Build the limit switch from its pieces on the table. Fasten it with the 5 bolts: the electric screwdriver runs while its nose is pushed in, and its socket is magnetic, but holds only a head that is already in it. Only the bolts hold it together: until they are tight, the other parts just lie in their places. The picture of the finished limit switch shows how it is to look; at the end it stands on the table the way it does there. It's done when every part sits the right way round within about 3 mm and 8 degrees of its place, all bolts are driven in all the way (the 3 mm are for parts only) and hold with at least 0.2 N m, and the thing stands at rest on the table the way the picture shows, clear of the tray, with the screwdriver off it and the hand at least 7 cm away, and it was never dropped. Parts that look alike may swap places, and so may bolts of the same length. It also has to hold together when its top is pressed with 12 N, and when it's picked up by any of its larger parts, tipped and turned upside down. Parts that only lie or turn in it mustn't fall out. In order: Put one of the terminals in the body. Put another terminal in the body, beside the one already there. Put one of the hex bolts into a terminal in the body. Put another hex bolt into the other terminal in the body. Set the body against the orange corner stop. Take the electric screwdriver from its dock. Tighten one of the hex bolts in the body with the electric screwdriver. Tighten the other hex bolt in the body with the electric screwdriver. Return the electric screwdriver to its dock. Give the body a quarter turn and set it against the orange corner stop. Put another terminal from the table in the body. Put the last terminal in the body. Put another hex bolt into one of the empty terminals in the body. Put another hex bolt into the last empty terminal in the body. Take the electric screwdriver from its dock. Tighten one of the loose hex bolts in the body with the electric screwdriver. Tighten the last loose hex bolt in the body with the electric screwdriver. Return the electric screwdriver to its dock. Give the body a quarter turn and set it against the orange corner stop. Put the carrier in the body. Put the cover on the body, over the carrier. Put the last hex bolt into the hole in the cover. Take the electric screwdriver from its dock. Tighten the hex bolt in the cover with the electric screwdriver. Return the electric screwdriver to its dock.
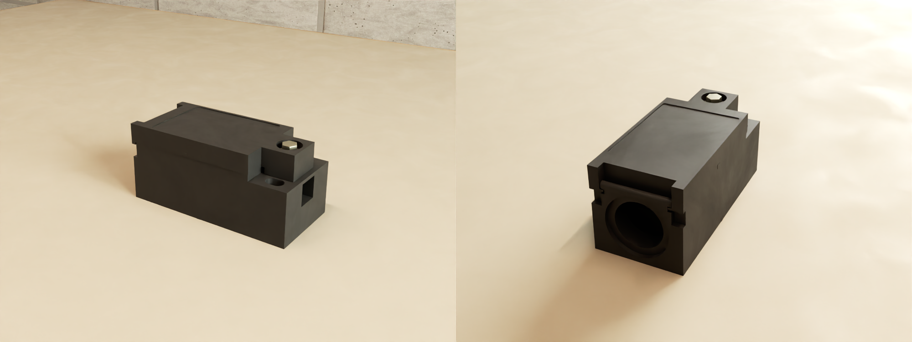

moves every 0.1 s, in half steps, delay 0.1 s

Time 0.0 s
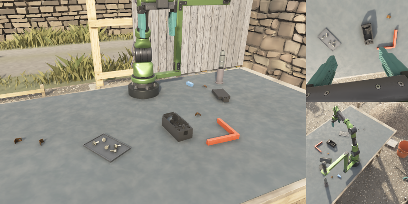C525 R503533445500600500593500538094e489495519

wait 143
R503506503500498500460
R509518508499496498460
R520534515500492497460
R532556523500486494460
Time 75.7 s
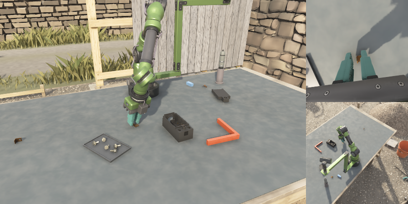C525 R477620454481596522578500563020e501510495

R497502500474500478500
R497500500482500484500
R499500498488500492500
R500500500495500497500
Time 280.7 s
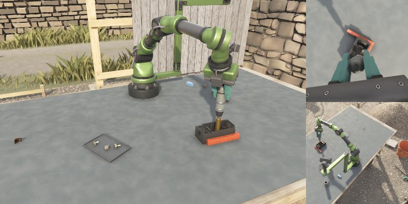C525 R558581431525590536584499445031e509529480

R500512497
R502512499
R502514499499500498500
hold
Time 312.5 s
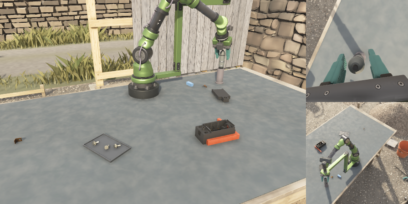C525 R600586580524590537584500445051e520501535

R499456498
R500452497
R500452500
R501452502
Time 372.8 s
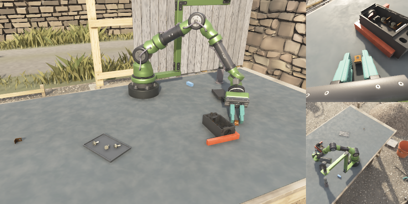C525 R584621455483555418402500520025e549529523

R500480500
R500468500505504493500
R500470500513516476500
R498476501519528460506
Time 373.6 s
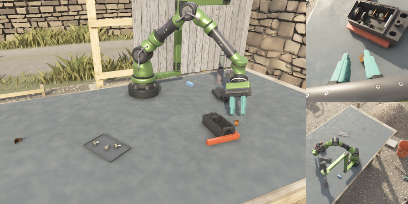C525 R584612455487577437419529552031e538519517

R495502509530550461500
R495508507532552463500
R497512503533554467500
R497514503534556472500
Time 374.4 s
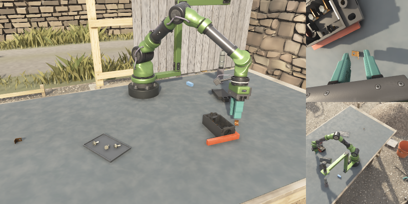C525 R582616457497599487500513599031e527519500

R500516503519532495500
R498516501512520498500
hold
hold
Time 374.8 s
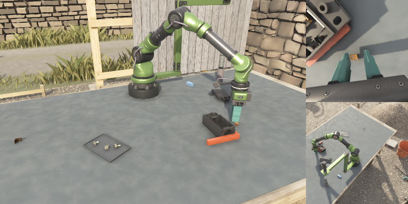C525 R582619458500600500521500598031e526523495

hold
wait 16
R500502500502500499481
R499508498502502499500
R499514498500504500500
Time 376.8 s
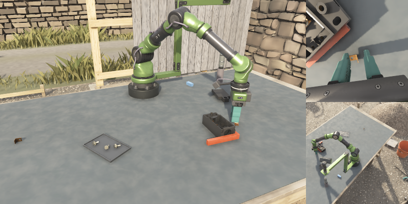C525 R582620458500600500521500598031e526523494

R499512498
hold
hold
R500500500500500500488
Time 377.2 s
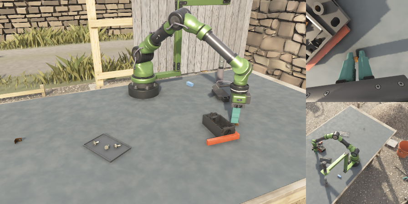C525 R582622457500600500522500597012e526524494

hold
hold
hold
hold
hold
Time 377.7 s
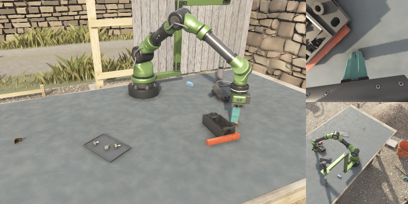C525 R582622457500600500522500597000e526524494

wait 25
R498488501500498500500
R494470500500492500500
R478454490500478500500
R456444482500464500500
R438444476500454500500
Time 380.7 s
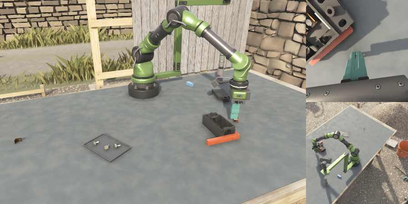C525 R580616457500600500515500599000e523521495

R428450474500448503500
R433466476500452503500
R442486478501464502500
R463510484501478502500
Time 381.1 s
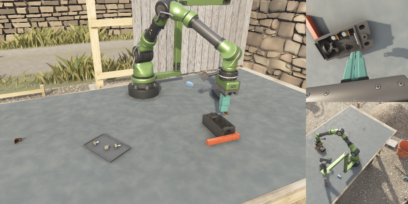C525 R566606452499600500479500598000e512513495

R486528493500488500500
R500534497
R504532499
R504520502
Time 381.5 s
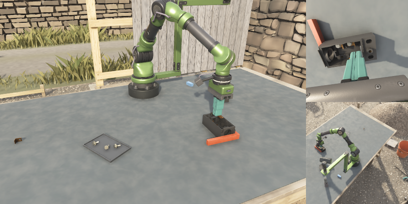C525 R561610449499600500469500595000e510514493

R501508502
R500502500
hold
hold
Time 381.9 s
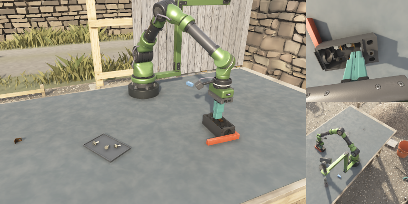C525 R562613449499600500469500595000e511515492

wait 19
R502504499
R502508499
R502510499
R502510499
R502508499
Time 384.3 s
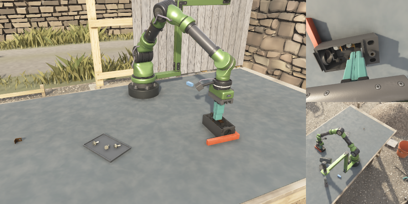C525 R562614449499600500469500595000e511516492

R502508499
R500508500
R500508500
R500506500
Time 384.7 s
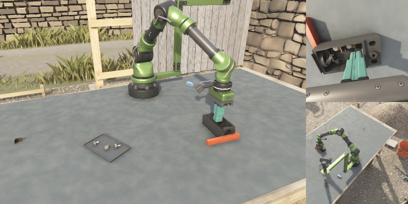C525 R562616449499600500469500595000e512517491

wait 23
R500500500500500500514
R500500500500500500507
hold
hold
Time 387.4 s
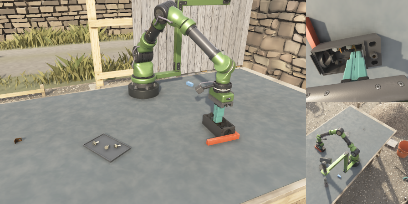C525 R562617449499600500469500595000e512517491

hold
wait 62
R501492502
R501478502
R497462500
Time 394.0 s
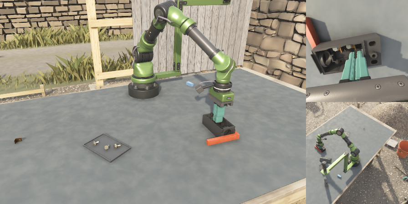C525 R562615449499600500469500595004e512517491

R487454497500500503500
R468454496500500503520
R434464490498500504500
R409474488500500506500
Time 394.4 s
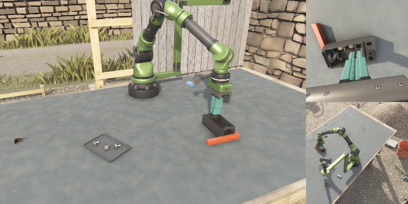C525 R557606448498600499469500595007e509513494

R397482490498500507500
R396486488498500507500
R396492485498500507500
R396496485498500510500
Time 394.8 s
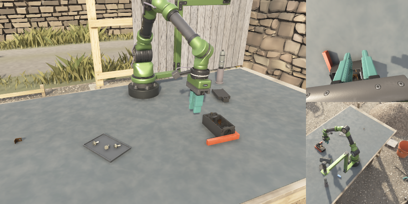C525 R535602445494600498469500595024e499506499

R398498487498500510500
R397500490498500510500
R397500490498500510500
R397498490496500511500
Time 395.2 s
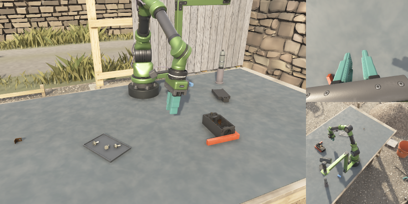C525 R513602443487599496469500595024e492503503

R394496489496500511500
R393496488496500511500
R394500489496500511500
R396502491496502511500
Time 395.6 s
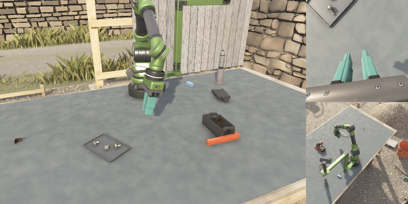C525 R490601440479598493468500595024e487501506

R397500490496500511500
R396502491496500511500
R394504489496500511500
R393504488496500511500
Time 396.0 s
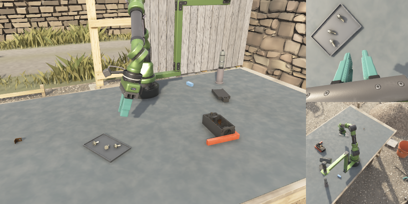C525 R467602438472595490469500595024e482501506

R393504485496500511500
R393504485496502511500
R395504487496502511500
R396504488496500511500
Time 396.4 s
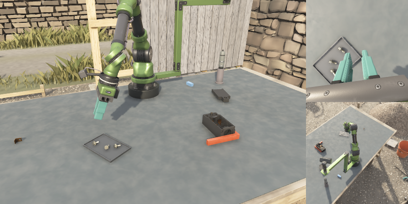C525 R444603435464593488469500595024e476502504

R395504487496500511500
R395504487496500511500
R398502487495500509500
R398502487496500508500
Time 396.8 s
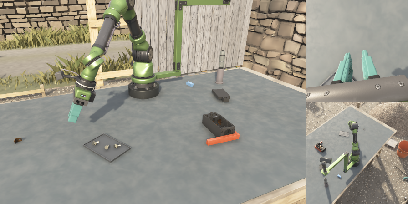C525 R421604432457589486469500595024e470506499

R396506488498500510500
R397510490498500510500
R397512490496500508500
R397514490495500507500
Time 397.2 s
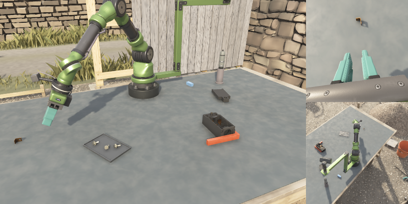C525 R399606430452586485470500595024e461512495

R399520491495500507500e458544478
R409524491498500507500
R424526491e472548473
R447528493498500504500
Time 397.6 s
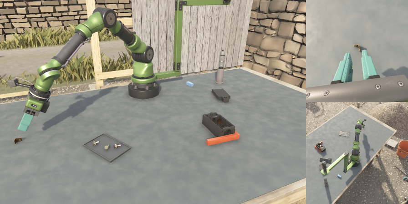C525 R378610428448584483470500595024e451522491

R475528492
R492522496
R499510498
R500502500
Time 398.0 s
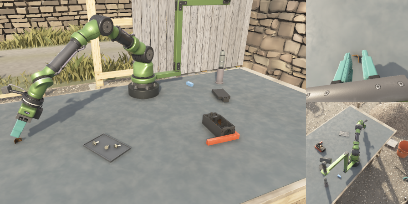C525 R372615427447583483469500595024e448528487

hold
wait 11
R500504500500500500489
R498512501
R497516500500502500500
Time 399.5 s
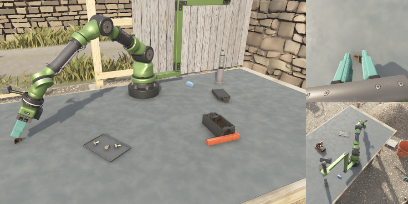C525 R372616427447583483470500595024e448529487

R497518500
R499518498
R500516500
R501512502
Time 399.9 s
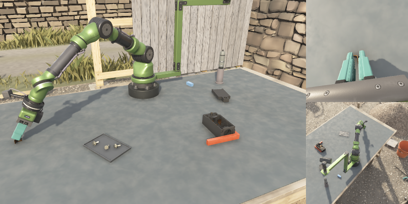C525 R372619427447583483470500595013e447531486

hold
hold
hold
R500500500500500500487
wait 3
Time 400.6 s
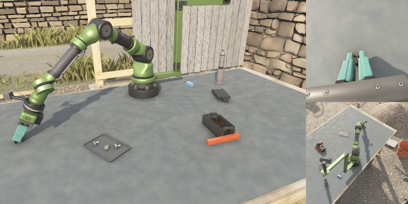C525 R372621427447583483470500596013e447532485

hold
hold
hold
hold
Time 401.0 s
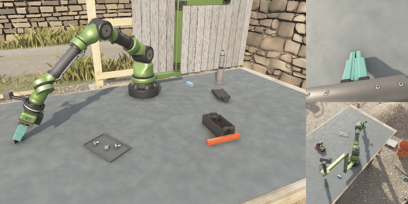C525 R372621427447583483470500596001e447532485

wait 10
R500498500
R502484499
R506468500
R531458506499504498500
R560456509499508498500
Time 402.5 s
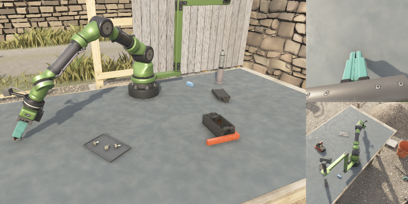C525 R373616428447583483471501596001e448530486

R584464510500512497500
R597476510502514496500
R606486511502516496500
R607492512502518496500e578470500
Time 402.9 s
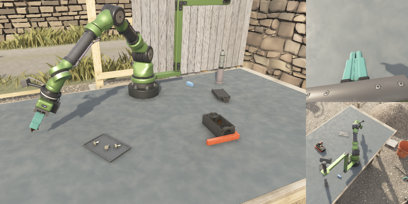C525 R392609430447584487479502598001e460519488

R609494515502520496500
R612496515500520497500
R612496518500520497500
R611498517502522496500
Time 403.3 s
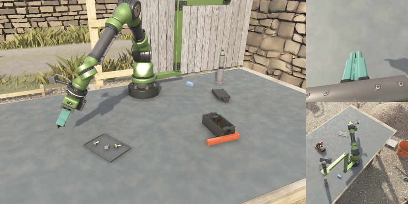C525 R416608433448585494493502600001e476513489

R608498514502524496500
R607500512502524496500
R607500512502524499500
R608502511502524499500
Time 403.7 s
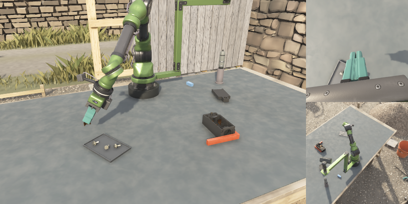C525 R439608436450587504510502599001e488510491

R610504512502524499500
R610502512502524499500
R609502515502522499500
R611504517503522500500
